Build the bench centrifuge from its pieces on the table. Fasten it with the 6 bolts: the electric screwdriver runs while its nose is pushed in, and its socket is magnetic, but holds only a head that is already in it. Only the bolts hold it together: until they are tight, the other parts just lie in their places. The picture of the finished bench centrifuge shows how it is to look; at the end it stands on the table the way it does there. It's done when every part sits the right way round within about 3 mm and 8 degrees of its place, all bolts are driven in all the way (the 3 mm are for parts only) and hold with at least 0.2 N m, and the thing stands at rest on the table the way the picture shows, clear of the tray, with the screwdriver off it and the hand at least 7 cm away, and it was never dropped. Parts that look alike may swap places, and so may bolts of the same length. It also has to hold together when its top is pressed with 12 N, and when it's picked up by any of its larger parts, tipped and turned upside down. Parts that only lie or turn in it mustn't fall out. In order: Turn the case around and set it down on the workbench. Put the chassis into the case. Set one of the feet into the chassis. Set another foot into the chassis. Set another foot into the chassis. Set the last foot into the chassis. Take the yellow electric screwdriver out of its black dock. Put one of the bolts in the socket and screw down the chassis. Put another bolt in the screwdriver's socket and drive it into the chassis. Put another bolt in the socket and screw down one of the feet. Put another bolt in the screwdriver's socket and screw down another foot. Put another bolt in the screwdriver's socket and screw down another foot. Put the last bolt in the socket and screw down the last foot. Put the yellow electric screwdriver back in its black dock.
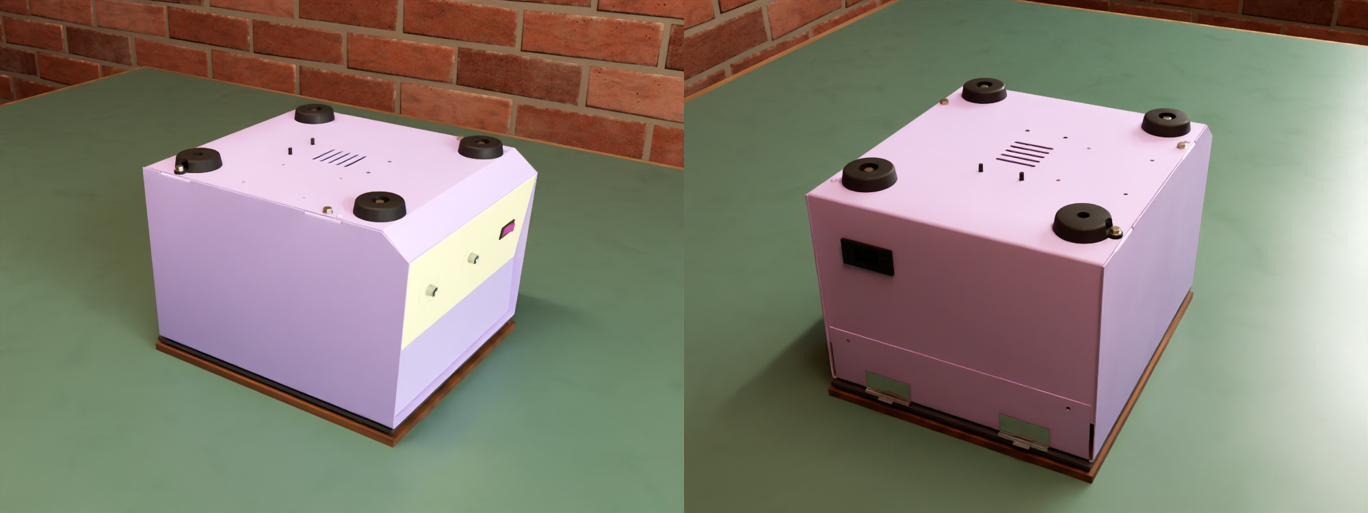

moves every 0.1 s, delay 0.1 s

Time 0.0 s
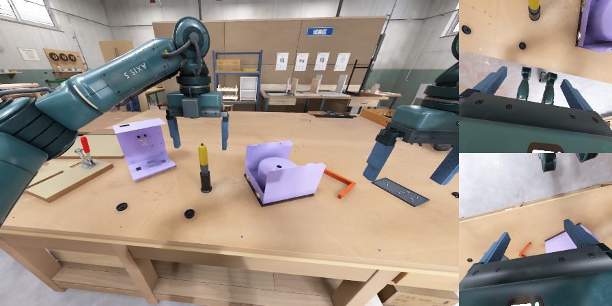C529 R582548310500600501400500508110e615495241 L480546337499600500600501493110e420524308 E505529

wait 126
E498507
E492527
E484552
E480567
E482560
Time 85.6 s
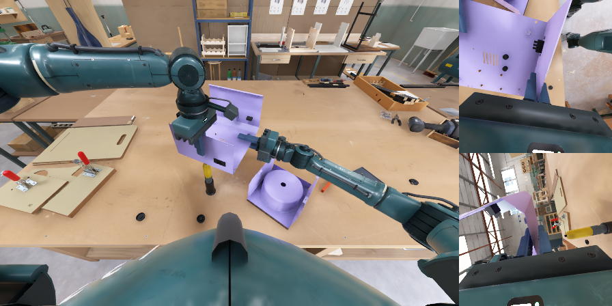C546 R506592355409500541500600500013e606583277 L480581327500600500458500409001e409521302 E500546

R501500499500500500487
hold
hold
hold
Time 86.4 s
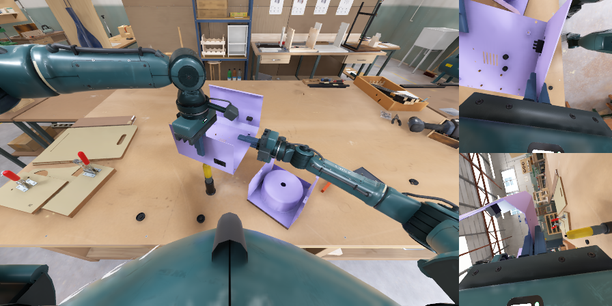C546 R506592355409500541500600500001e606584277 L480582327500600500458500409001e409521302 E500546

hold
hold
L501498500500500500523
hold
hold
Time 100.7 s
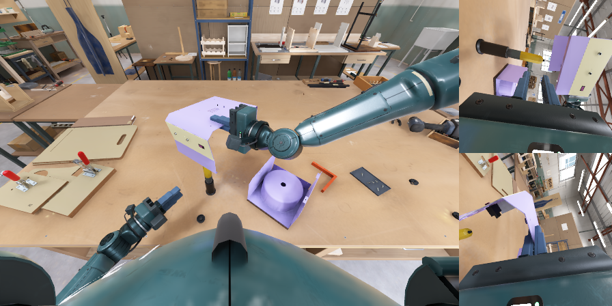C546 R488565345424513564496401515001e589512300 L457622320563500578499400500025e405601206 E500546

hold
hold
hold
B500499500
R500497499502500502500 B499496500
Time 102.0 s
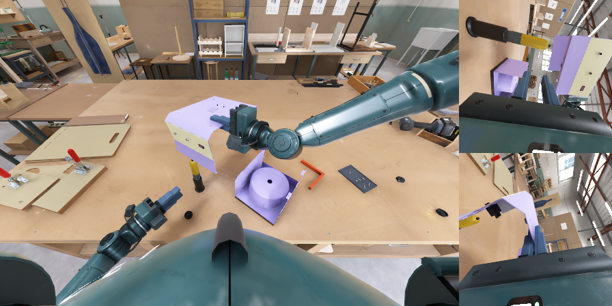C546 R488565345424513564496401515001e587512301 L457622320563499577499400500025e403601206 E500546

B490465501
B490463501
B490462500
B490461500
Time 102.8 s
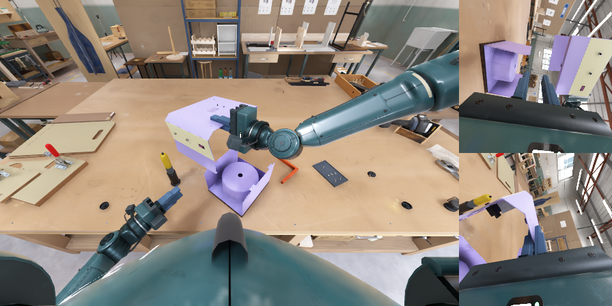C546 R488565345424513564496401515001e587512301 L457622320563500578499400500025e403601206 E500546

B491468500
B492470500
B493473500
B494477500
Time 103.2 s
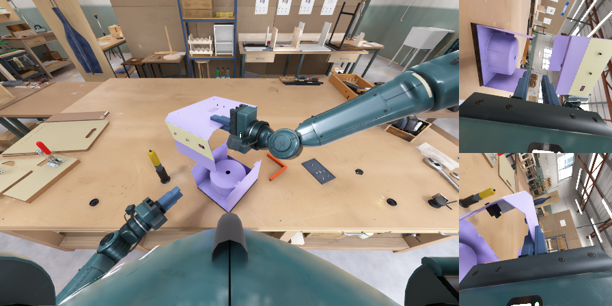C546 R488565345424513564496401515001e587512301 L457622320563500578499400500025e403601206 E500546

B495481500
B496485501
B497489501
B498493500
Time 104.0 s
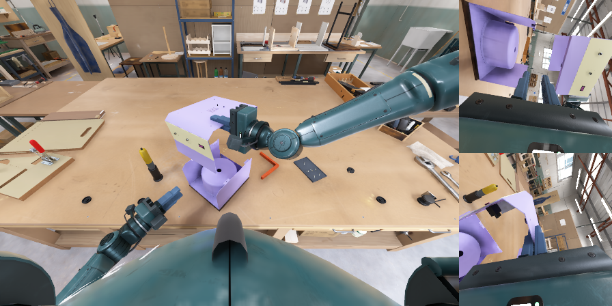C546 R488565345424513564496401515001e589512300 L457622320563499578499400500025e405601206 E500546

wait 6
R500498499
hold
hold
hold
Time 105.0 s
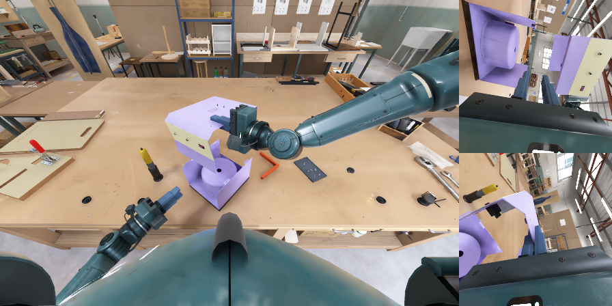C546 R488565345424513564496401515001e589512300 L457622320563500578499400500025e405601206 E500546

hold
R500505500
R499517500
R499526499501501501500
R499527499e500527509
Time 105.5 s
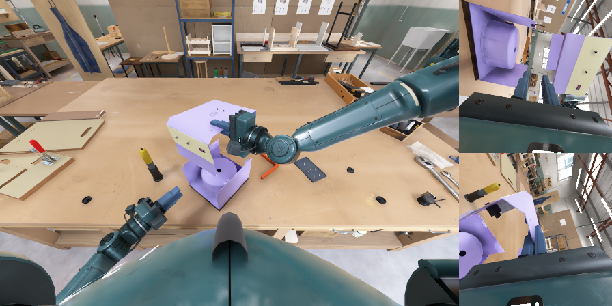C546 R488570345424512564496401515001e589516302 L457622320563500578499400500025e405601206 E500546

R500519499e503524505
Re504513502
R500498499
R499497499
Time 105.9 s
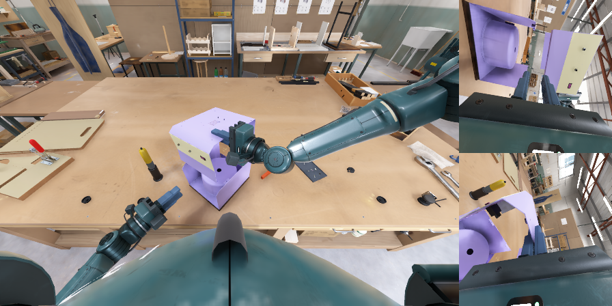C546 R488577345425513564496401515001e588524304 L457622319563500577499400500025e404602206 E500546

hold
hold
hold
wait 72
R501500500
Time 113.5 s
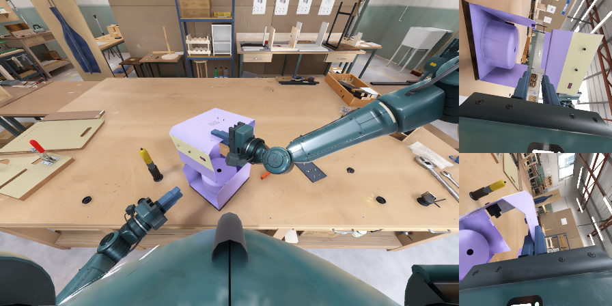C546 R487577345425513564496401515001e588524305 L457622320563500578499400500025e405601206 E500546

R501506500e504511500
R502513500e507522501 Le500500500
R502518500502500501500e510530501
R502519500e509531500
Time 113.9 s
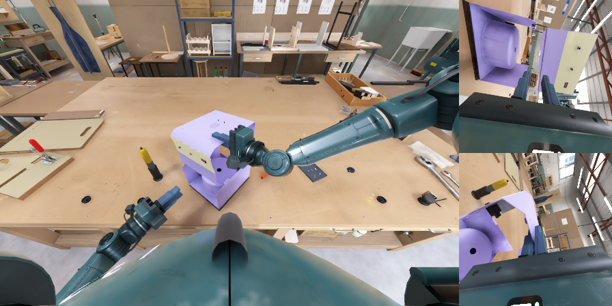C546 R488582346424513564496401515001e589528305 L457622319563500577499400500025e404602206 E500546

R501518499e506527499
R499512499e504519499 Le500500500
R499508500
R499507500
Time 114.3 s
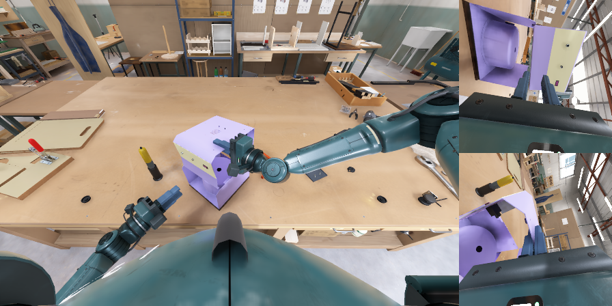C546 R488589346424513564496401515001e591538305 L457622319563500577499400500025e404602206 E500546

R498505501
R498501502
R500500500503500502500
R502502497504500504500e505513497
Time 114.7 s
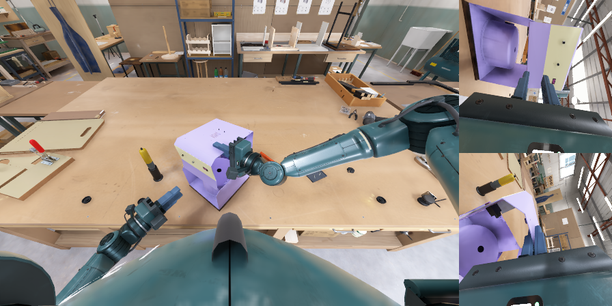C546 R488592346425513564496401514001e590541305 L457622320563499578499400500025e405601206 E500546

R504503497504500505500e508520495 Le500499500
R504504497504500506500e509523493
R504505496505500506500e509524492
R504503496505500505500e508520493 Le499501500
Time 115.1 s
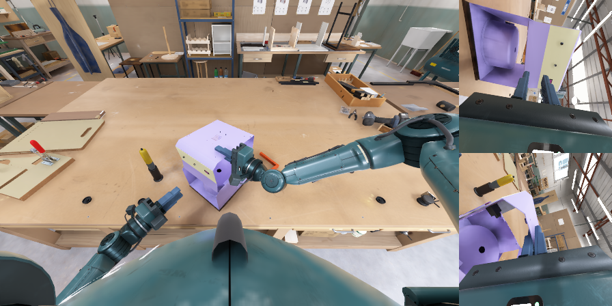C546 R489596345424506565501401511001e593549304 L457623320563500578499400500025e405602206 E500546

R503507496
R502506498
R501506498
R501506498
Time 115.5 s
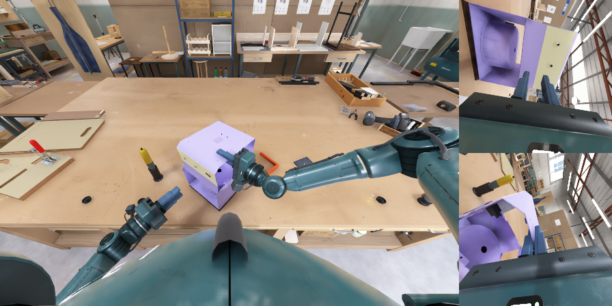C546 R490598344424502565504400508001e594555302 L457622320563499577499400500025e405601206 E500546

R500506498
R500504499
hold
hold
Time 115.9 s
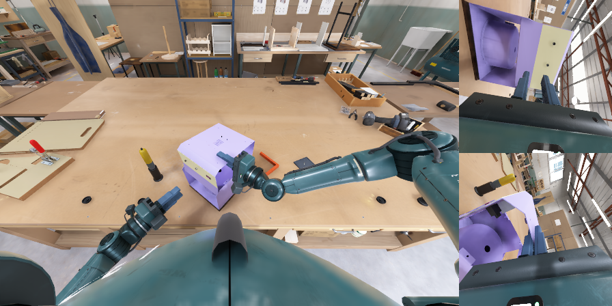C546 R490601344424502565504400508001e594557302 L457622320563500578499400500025e405601206 E500546

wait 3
R501500498 L501500501
R501505498 L503502503
R501511498500500502500 L505505505
R501516498499500502500 L506507507
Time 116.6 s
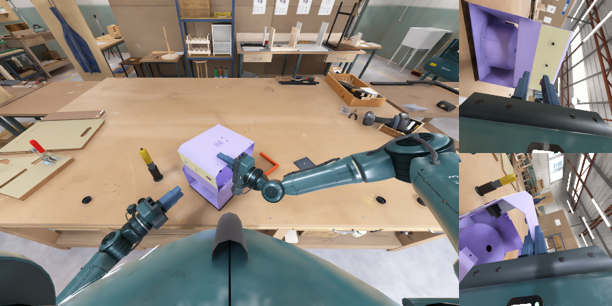C546 R490603344424502565504400508001e594558301 L458623321563499578499400500025e405602207 E500546

R502520499499500502500 L506507509500500500503
R502522499499500502500 L507508510
R502521499499500502500e493513499 L508508509500500500495
R501520499499500502500 L508507508
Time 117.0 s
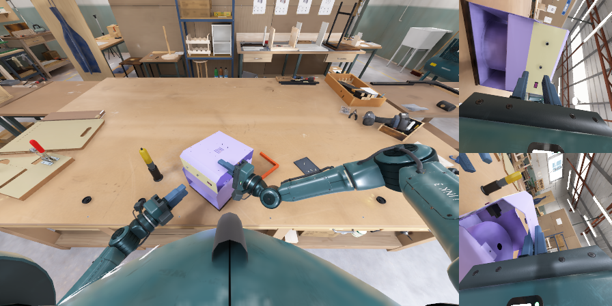C546 R491612344424501565507401510001e592564300 L460627325563499577499400500028e408605211 E500546

R501518499499500501500 L507507508
R500514499 L507507509
R501509499 L507508509
R501506499 L508508509
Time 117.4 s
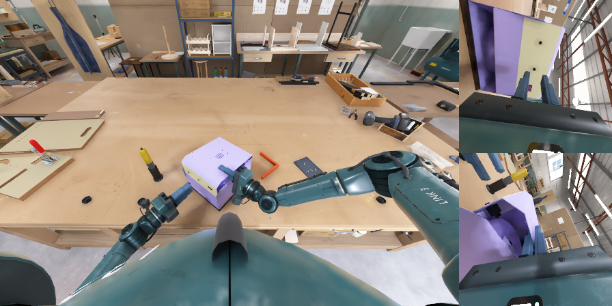C546 R490620344424501565508401512001e589569300 L463630329563499578499400500023e411608215 E500546

R501504499500500501500 L507508508500500499500
R501503500 L505506507500500499503
R501501499 L503503504500500500500
L501501502500500501497
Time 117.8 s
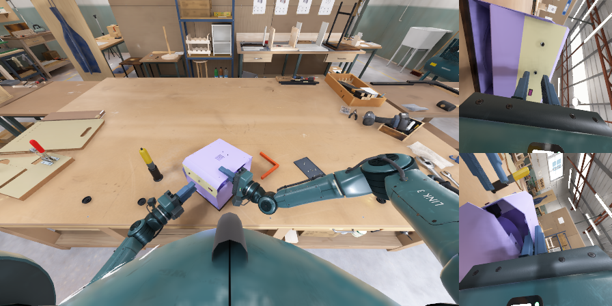C546 R491622344424501565509401512001e588571299 L466633332563499577498400500026e414610219 E500546

hold
R501498499 L500500500500500500500
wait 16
L500500499500500500503
L502499501
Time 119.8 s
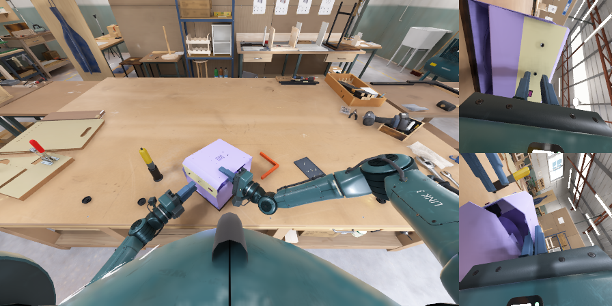C546 R491622344424501565509401512001e588571299 L466633332563499577499400500022e414611219 E500546

L505499504501500500496
L507499506501500500496
L507499506500500499500
L507499506500500499496
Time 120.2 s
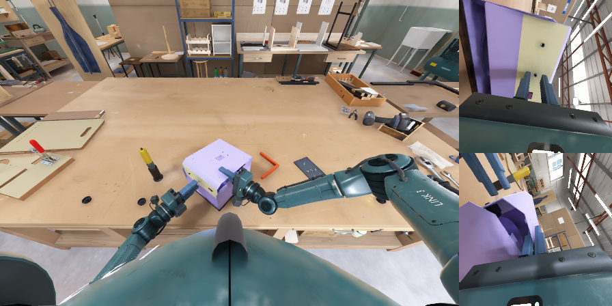C546 R491622344424501565509401512001e588571299 L468633334563498577499400499021e416611221 E500546

L506500505
L504500504500500500496
hold
hold
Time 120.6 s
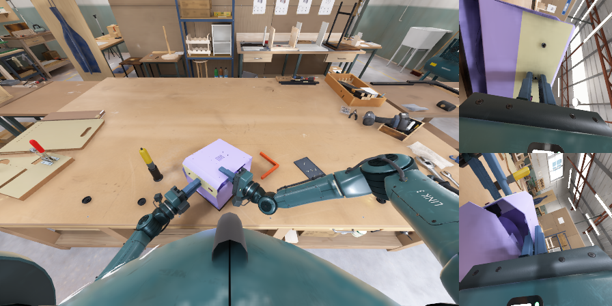C546 R491622344424501565509401512001e588571299 L470633337563498577498400499014e417612223 E500546

L501499499500500500496
hold
L500500499500500500497
hold
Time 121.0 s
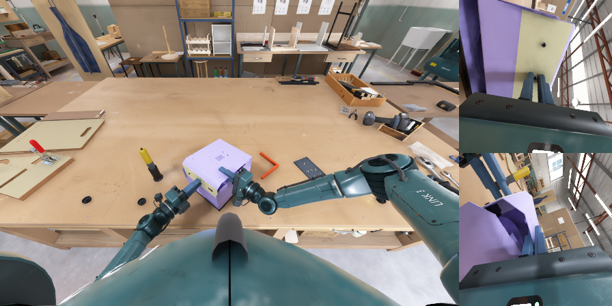C546 R491622344424501565509401512001e588571299 L470633336563498577498400499008e417612223 E500546

R501499499
hold
L500499499500500500497
L500499499500500500506
hold
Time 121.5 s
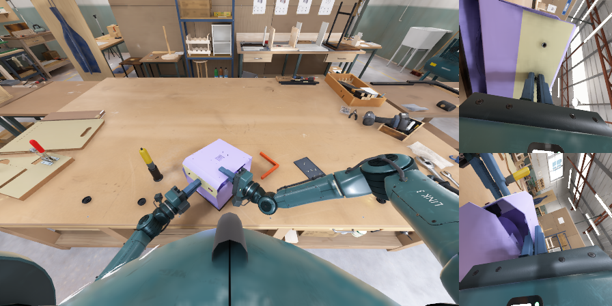C546 R491622344424501565509401512001e588571299 L470633336563498577498400500007e417612223 E500546

hold
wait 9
R501500499500500500514
R501500499500500500508
L500499500
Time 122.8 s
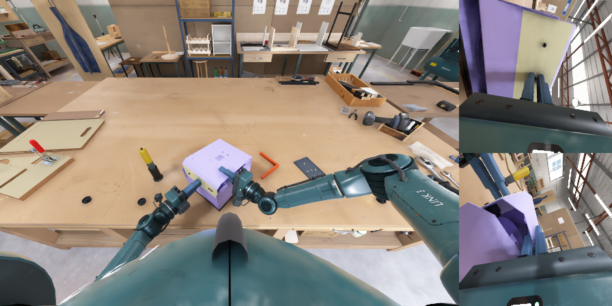C546 R491621344424501565509401512007e588571299 L470633336563499578498400500007e417612223 E500546

R507501494
R516500486e519504488
R522500481
R523500481
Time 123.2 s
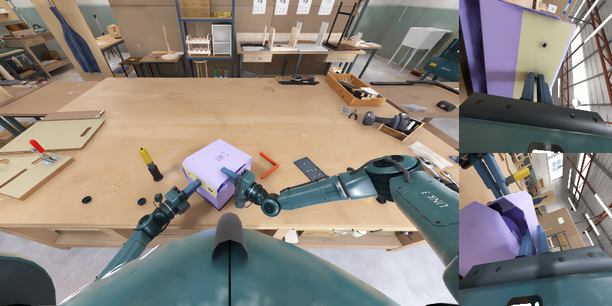C546 R494622342424501565509401512008e592571297 L470633336563499577498400500007e417612223 E500546

R522500482
R522500482e523502482
R516500486
hold
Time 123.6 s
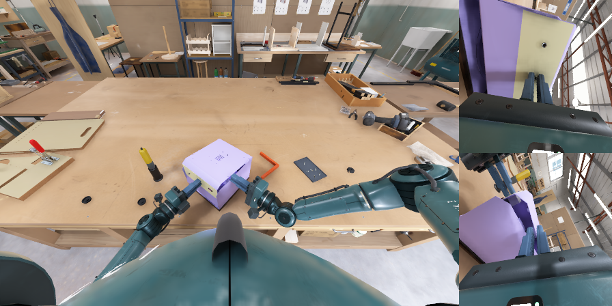C546 R504621334424501565509401512008e602571291 L470633336563499577498400500007e417612223 E500546

hold
hold
hold
hold
L500500499502500499500
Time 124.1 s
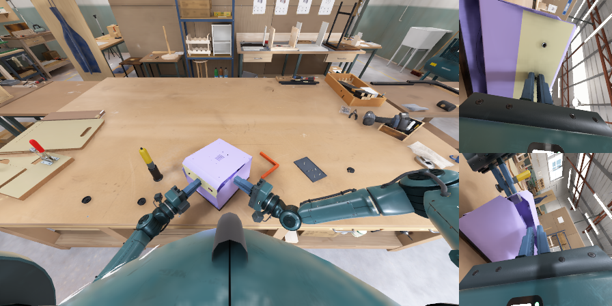C546 R505621333424501565509401512008e604571289 L470633337563499577498400500007e416612224 E500546

L499502499
L499505499503500498500
L499507499504500497500
L499508499504500496500
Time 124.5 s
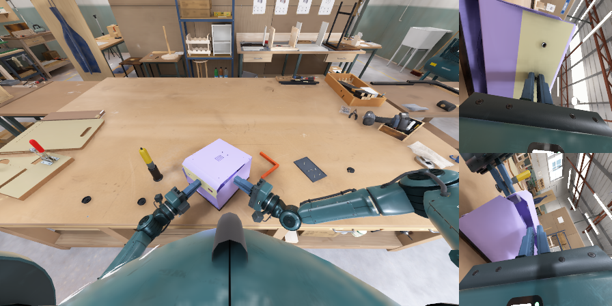C546 R505621333424501565509401512008e603571289 L470634336563496577497400497008e419613223 E500546

L498507499504500497500
L499506499504499497500
L499505499503499498500e507501503
L499504498502500498500
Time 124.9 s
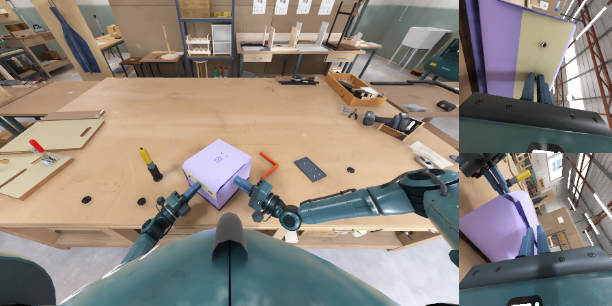C546 R505621333424501565509401512008e603571289 L470637336563488577492401492007e426615224 E500546

L499504498502500498500
L499505498
L499504498501500499500
L500502499502501499500
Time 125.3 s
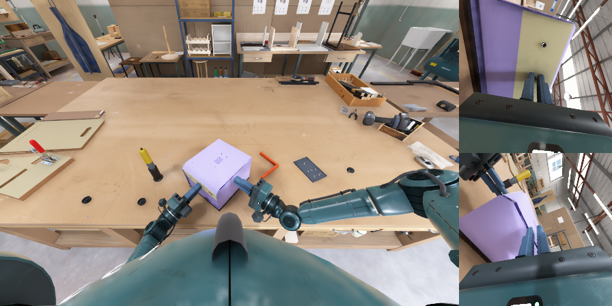C546 R505622333424501565509401512008e603571289 L470640336562485577490401489008e428616225 E500546

L500502501
L500501501501500499500
hold
L500501501
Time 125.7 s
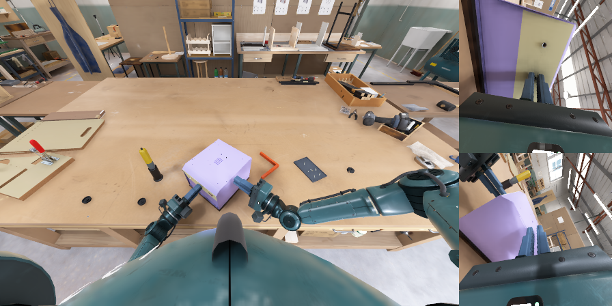C546 R505622333424501565509401512008e603571289 L470641336563483576488401487007e429616227 E500546

hold
hold
hold
hold
L500500500500500500514
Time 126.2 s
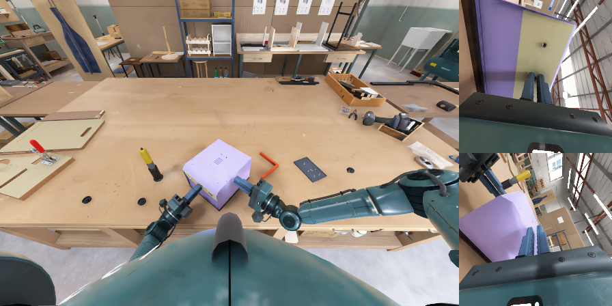C546 R505622333424501565509401512008e603571289 L470641336563483576488402487007e429616227 E500546

hold
hold
hold
L498500497
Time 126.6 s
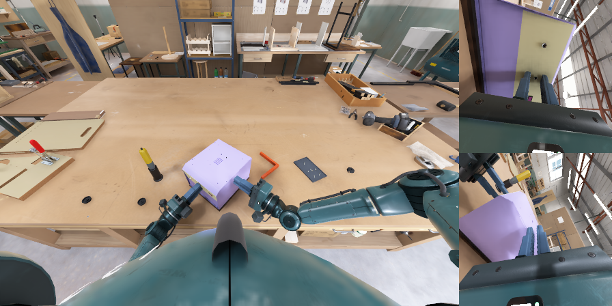C546 R505622333424501565509401512008e603571289 L470641336563482576488402487021e429616227 E500546

L491500489e502499489
L485499482
L484498479
L483496479
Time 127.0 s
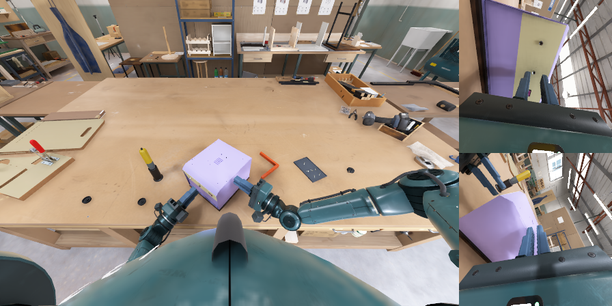C546 R505622333424501565509401512008e603571289 L466640331563483576488402487021e429615223 E500546

L483496479
L486497483
L492498491
hold
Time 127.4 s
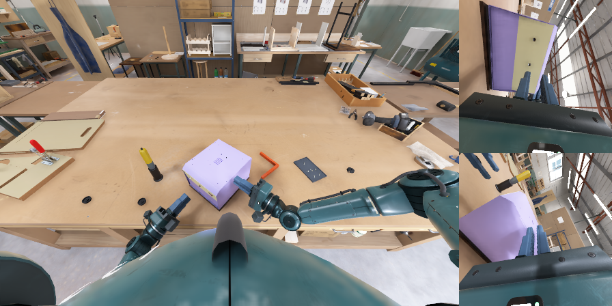C546 R505622333424501565509401512008e603571289 L459639323563483576488401487021e425613215 E500546

hold
hold
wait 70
L500497500
R500497499 L499487500
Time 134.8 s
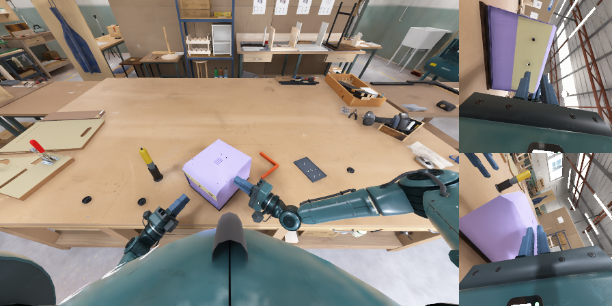C546 R505622333424501565509401512008e603571289 L459639323563483576488402487021e425613214 E500546

R500494499 L499475500
R500491499 L499462499
R500490499 L499454499
R500489500 L500449499e479489489
